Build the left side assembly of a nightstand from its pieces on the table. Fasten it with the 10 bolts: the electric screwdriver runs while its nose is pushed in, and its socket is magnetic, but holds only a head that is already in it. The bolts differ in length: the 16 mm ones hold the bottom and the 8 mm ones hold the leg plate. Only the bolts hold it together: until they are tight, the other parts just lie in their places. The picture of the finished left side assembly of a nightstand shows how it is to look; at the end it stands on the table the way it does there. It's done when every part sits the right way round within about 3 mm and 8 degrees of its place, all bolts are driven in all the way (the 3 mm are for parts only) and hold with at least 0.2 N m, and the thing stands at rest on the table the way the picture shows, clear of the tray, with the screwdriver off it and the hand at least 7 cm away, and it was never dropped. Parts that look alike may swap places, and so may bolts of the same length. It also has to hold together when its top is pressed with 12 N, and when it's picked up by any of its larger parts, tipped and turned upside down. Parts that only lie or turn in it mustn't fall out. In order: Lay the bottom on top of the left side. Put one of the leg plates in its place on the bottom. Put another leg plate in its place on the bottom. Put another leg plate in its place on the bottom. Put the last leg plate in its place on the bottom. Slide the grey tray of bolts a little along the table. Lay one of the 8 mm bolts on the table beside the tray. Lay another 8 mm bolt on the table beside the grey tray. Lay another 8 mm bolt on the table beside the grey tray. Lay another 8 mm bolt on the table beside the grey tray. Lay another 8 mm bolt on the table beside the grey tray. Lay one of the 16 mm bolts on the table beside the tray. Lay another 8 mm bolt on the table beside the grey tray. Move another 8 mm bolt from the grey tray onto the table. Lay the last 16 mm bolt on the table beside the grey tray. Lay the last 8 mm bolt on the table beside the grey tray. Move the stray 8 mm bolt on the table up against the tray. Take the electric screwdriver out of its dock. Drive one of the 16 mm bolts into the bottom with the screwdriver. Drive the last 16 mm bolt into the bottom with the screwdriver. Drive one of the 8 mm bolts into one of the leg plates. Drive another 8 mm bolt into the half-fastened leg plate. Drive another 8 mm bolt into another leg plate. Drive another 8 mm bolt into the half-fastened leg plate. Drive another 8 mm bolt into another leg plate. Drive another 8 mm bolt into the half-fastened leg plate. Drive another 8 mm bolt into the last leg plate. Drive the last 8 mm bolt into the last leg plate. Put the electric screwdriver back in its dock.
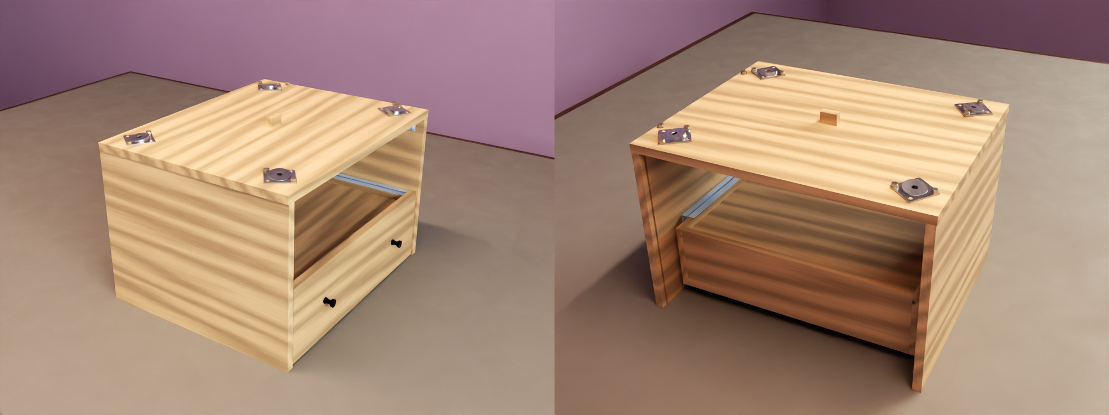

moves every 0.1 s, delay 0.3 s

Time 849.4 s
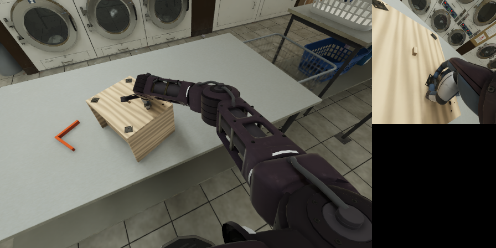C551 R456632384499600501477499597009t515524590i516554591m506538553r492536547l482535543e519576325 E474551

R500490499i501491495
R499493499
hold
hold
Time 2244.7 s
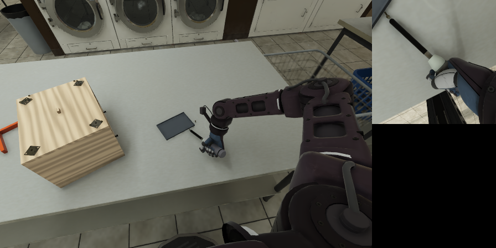C551 R513646332435552445555582513000t529553586i516530559m505529559r492526555l482525553e573564319 E474551

hold
Rr500510490
hold
R500500500
R500501500r499510490
R499501499i502509486
R500502499
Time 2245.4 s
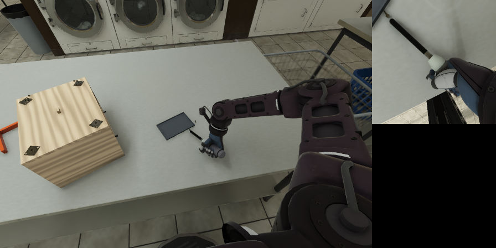C551 R513647332435552445555582513000t529553586i516530559m505529559r493526555l482525553e573564319 E474551

R500499499
hold
Ri501509487
Rr498510490
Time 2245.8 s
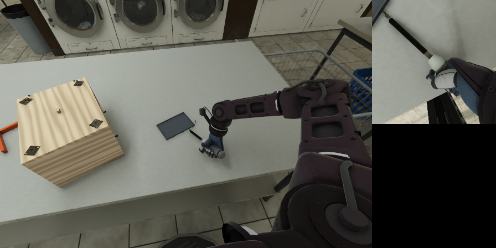C551 R513648332435552445555582514000t530553586i517530559m505529559r493526555l482525553e573564319 E474551

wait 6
R498498499
R495498498500501499500
R493498498
R492499499r499510490
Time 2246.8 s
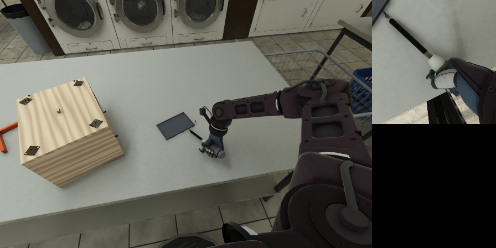C551 R513647332435552445555582513000t530553586i517530559m505529559r492525555l482525553e573564319 E474551

R493499501
R495499503
R497499504
R499499503501500500500
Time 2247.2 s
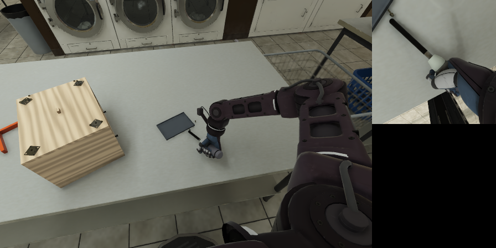C551 R511647332435553445556582513000t530553586i517530559m505529559r492525555l482525553e572564320 E474551

hold
R501499500
R501499500
R501499500
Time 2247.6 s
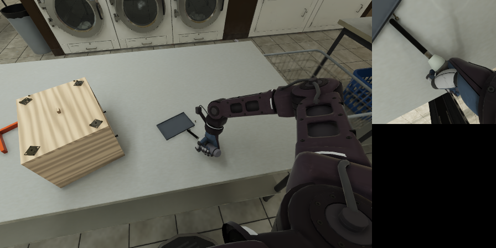C551 R510647333435553445555582513000t530553586i517530559m505529559r492525555l482525553e570565320 E474551

R501499500i500509487
R502499499
R502499498
R501498496i501509487
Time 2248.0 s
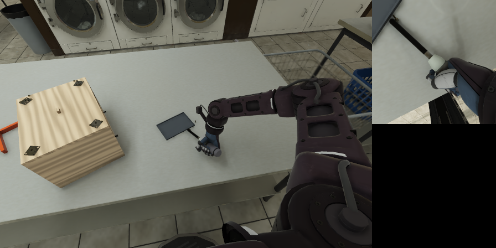C551 R510647334435553446555582513000t530553586i517530559m505529559r492525555l482525553e570565320 E474551

R501497494
R502497493
R503498494
R502498496
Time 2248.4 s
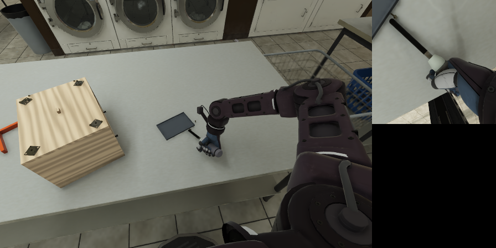C551 R511647333435553446555582513000t529553586i516530559m505529559r492525555l482525553e571564320 E474551

hold
hold
Rm500510492
hold
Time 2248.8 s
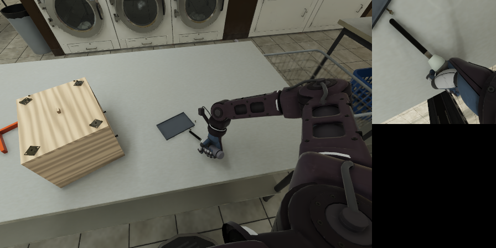C551 R512646331435553446555582513000t529553586i516530559m505529559r492525555l482525553e573564319 E474551

Rr500510490
R500498500
R501495500m500509491
R503495502
R506496503r499510490
R508498504
R508499505
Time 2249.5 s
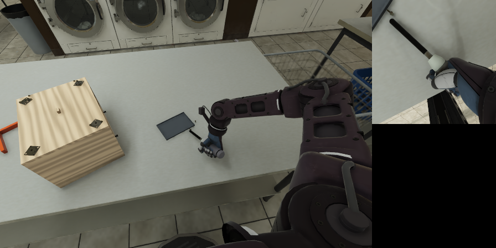C551 R512645331435553446555582513000t529553586i516530559m505529559r493526555l482525553e573563319 E474551

R506499503
Rr498510490
hold
hold
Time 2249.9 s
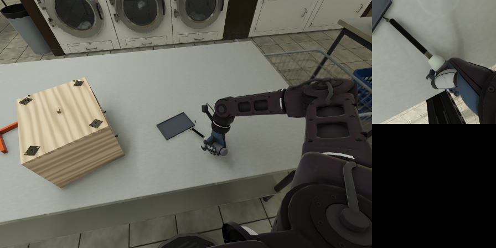C551 R515645334435553446555582513000t529553586i516530559m505529559r493526555l482525553e574563318 E474551

Ri502509487m499509491l500509486
hold
hold
Ri501509487
hold
Rm500509491
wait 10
Rr499510490
Rm500509491
hold
R501499500500499500500
R503500501500496500500
R506500503500494500500
R507499504501494499500
R506499503501495499500
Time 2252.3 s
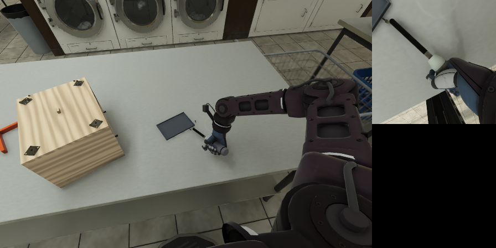C551 R516645334435552445555582513000t530553586i517530559m505529559r492525555l482525553e575563318 E474551

R503499501
R501499500500499500500
Ri500509487
hold
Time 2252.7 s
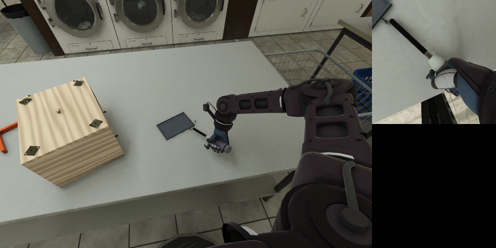C551 R519645335440553440554582518000t530553586i517530559m505529559r492525555l482525553e574563318 E474551

R499499499
hold
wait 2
Ri501509487
hold
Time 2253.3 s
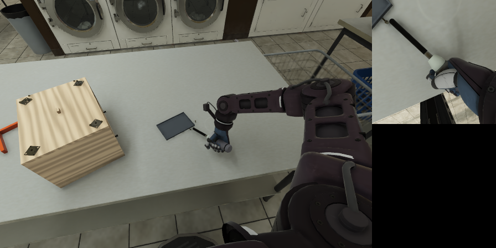C551 R519645335440552439554582518000t529553586i516530559m505529559r493526555l482525553e574563318 E474551

hold
hold
Rr500510491
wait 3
Rr499510490
hold
hold
R500500498503498497500i502509487r498510490
R500502496507495492500
R499504495507495491500
R498505496505497494500
R498504499503498497500
hold
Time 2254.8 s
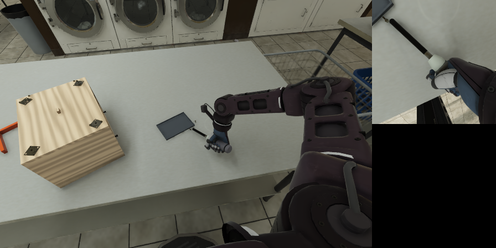C551 R519646335446560440558577525000t530553586i517530559m505529559r492526555l482525553e573563319 E474551

hold
Ri501509486
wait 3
R500500499r499510490
R500501499
R499502499
R499502499
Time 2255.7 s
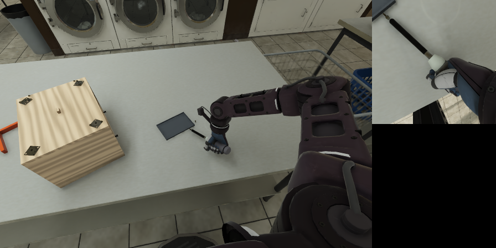C551 R519648334450563441560574529000t530553586i517530559m505529559r492526555l482525553e572563319 E474551

R500502499
R500499499i501509487
hold
hold
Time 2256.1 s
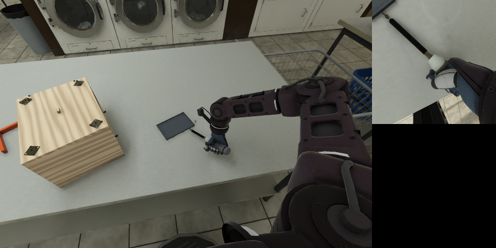C551 R519649334450563441560574529000t530553586i517530559m505529559r492526555l482525553e572563320 E474551

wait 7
Ri500509487
hold
R499498500499500499500
R498497500499501499500i501509487
R496498501
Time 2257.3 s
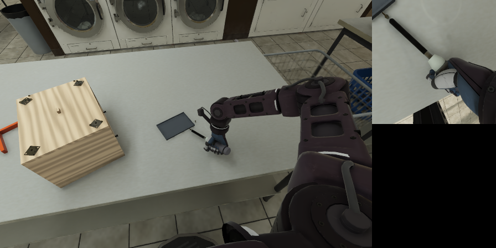C551 R519649334450563441560574529000t530553586i516530559m505529559r492526555l482525553e572563320 E474551

R496499501
R497499501
R498499501
R498500502
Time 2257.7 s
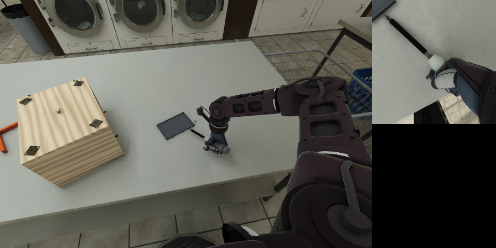C551 R518648335450563441561574528000t529553586i516530559m505529559r492526555l482525553e571563320 E474551

R498500502
R498500501
hold
hold
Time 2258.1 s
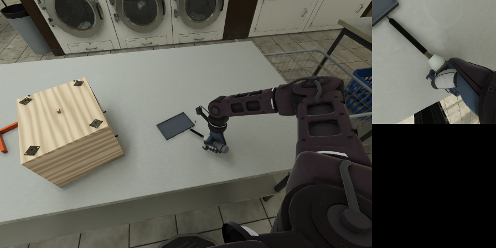C551 R518649336450563441561574528000t529553586i516530559m505529559r492526555l482525553e570564320 E474551

hold
R499499500
hold
hold
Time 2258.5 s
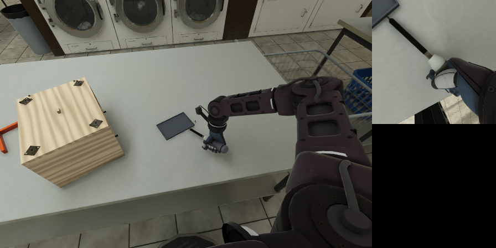C551 R517649336450563441561574528000t529553586i516530559m505529559r492526555l482525553e570564321 E474551

hold
hold
R499500500500499498500
R500501500503497495500
R501502501505496493500i502509487
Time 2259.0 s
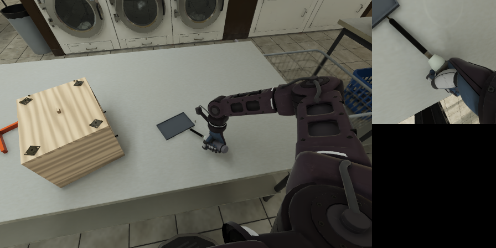C551 R517649336450563441561574528000t529553586i516530559m505529559r492526555l482525553e570564321 E474551

R501502501506496492500
R501502501506496492500
R501502501506496491500
R502502501506496491500i501509487
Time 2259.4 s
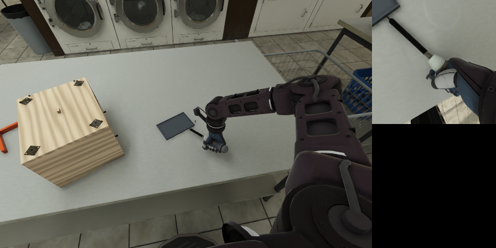C551 R518650336456569443564569534000t530553586i517530559m505529559r492526555l482525553e569563321 E474551

R502502502506495491500
R501502502506495491500
R501502502506496491500
R501502502505497493500
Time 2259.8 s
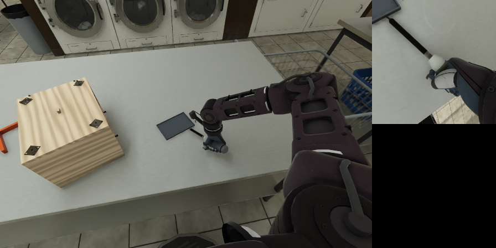C551 R520651337468579447569558543000t530553586i517530559m505529559r492526555l482525553e567563323 E474551

hold
R499499500
R499498500
R499498500
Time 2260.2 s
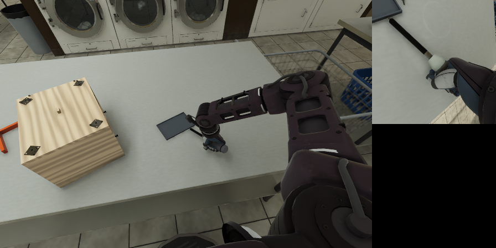C551 R521652338478585453572547551000t530553586i517530559m505529559r492526555l482525553e564563324 E474551

R499498500
hold
R500498498
R502498496
R504498494
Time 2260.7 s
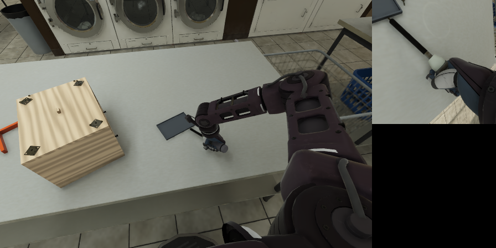C551 R521652338479585453572547551000t530553586i517530559m505529559r492526555l482525553e564562324 E474551

R504497494
hold
hold
R499499499
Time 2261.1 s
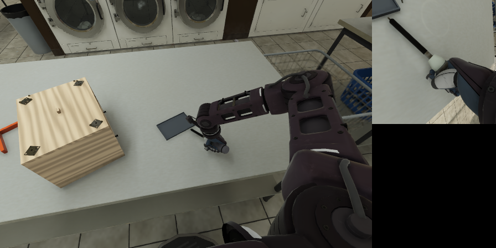C551 R522651336479585452572547551000t530553586i517530559m505529559r492526555l482525553e565562323 E474551

hold
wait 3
Ri500509487
hold
hold
